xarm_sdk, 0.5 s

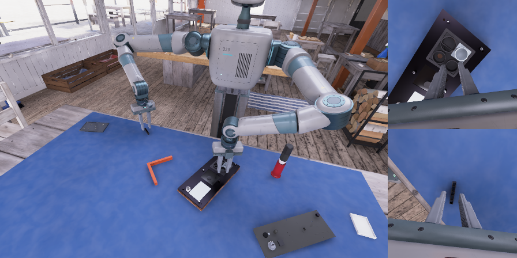R 331 -460 38, 0 0 -100, 74 -67 0, 32. L 507 52 34, -1 0 -100, -35 94 1, 30. Base. Camera 1121 57 726, -77 -20 -61, -29 96 4
right.set_servo_cartesian([330.6, -459.7, 37.5, 179.9, 0.0, 48.2])
right.set_gripper_position(213)
left.set_servo_cartesian([507.5, 51.6, 33.8, 179.6, -0.4, -159.3])
left.set_gripper_position(199)
base.move(0.0, 0.0, 0.0)

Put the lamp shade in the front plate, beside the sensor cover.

right.set_servo_cartesian([333.3, -458.1, 30.0, 179.8, 0.0, 48.2])
right.set_gripper_position(160)
left.set_servo_cartesian([507.6, 51.8, 33.8, 179.6, -0.4, -159.3])
left.set_gripper_position(0)
